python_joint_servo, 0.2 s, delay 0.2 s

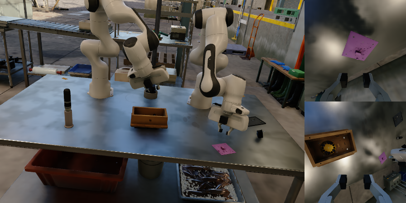R joints 4 11 33 122 33 50 20, 479 28 1010, -26 44 -86, 15 90 42, 32. L joints 26 21 -27 137 54 17 -91, 577 406 856, 22 -9 -97, 67 74 8, 29. Camera 1668 50 1460, -91 -2 -40, -6 99 9
right.servo_j([0.062, 0.190, 0.577, 2.133, 0.578, 0.878, 0.343])
right.gripper.move(0.032)
left.servo_j([0.462, 0.369, -0.470, 2.390, 0.939, 0.304, -1.589])
left.gripper.move(0.029)

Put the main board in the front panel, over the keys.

right.servo_j([0.062, 0.190, 0.577, 2.133, 0.578, 0.879, 0.343])
left.servo_j([0.485, 0.590, -0.516, 2.216, 0.680, 0.463, -1.663])
left.gripper.move(0.032)
